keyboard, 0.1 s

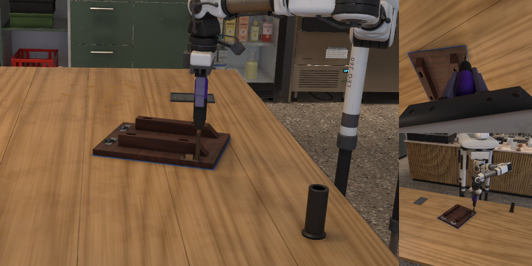R 22 419 1530, 0 100 0, -10 0 -99, 31. Base. Camera 591, 1 31 95, 100 -5 0

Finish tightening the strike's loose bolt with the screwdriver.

> r2 x31
